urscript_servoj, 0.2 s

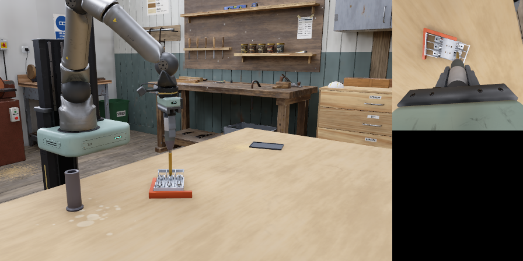R joints 29 29 42 113 -25 46 -34, 505 44 173, 2 3 -100, -87 50 0, 36. Torso joints 503. Base. Camera 1281 -792 430, -61 76 -22, 78 62 0
servoj([0.5117, 0.5078, 0.7374, 1.9651, -0.4317, 0.8093, -0.5905])
rq_move(171)
set_torso([0.503])
set_base([0.000, 0.000, 0.0000])

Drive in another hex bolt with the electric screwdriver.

servoj([0.5110, 0.5044, 0.7388, 1.9674, -0.4301, 0.8110, -0.5888])
rq_move(254)
set_base([0.000, 0.000, -0.0001])
